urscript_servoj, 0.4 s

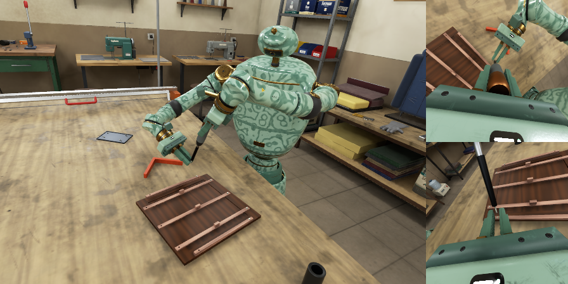R joints 58 41 -39 84 133 -84 146, 588 -158 86, 8 87 -49, 98 -15 -11, 12. L joints 108 -2 -70 44 138 -105 5, 619 -85 250, -11 -55 -83, -96 -17 23, 30. Torso joints 200. Base. Camera 1309 275 598, -81 -38 -45, -46 89 8
servoj([1.0207, 0.7155, -0.6788, 1.4600, 2.3149, -1.4624, 2.5430]) # right
rq_move(228) # right
servoj([1.8933, -0.0360, -1.2147, 0.7610, 2.4095, -1.8290, 0.0789]) # left
rq_move(185) # left
set_torso([0.200])
set_base([0.000, 0.000, 0.0000])

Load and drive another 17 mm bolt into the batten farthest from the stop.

servoj([1.0229, 0.7381, -0.6705, 1.4574, 2.3387, -1.4872, 2.5264]) # right
servoj([1.9128, -0.0426, -1.2121, 0.7398, 2.4271, -1.8656, 0.0790]) # left
rq_move(254) # left
set_base([0.000, 0.000, -0.0001])
